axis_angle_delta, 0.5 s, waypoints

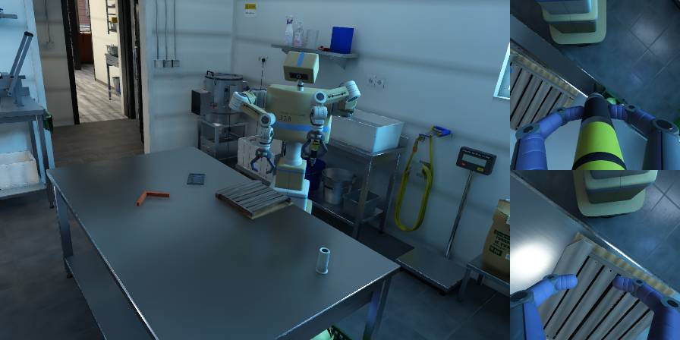R 398 -135 102, 0 -1 -100, 14 99 -1, 44, tips 0 -31 130, 0 30 131. L 450 136 251, 0 0 -100, 0 100 0, 25, tips 0 22 130, 0 -20 130. Base. Camera 2334 156 894, -92 -16 -37, -20 98 7

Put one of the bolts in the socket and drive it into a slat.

right position: 1.2 -0.4 0.1; rotation: 0.32 -0.04 0.95 19.6; gripper: 4.4; thumb: 0.0 0.0 0.0; index: 0.0 0.0 0.0
left position: -0.1 -1.4 0.4; rotation: -0.49 -0.13 -0.86 18.6; gripper: 1.1; thumb: 0.0 -1.9 -1.0; index: 0.0 3.0 -2.4
base: 0.0 0.0 0.0
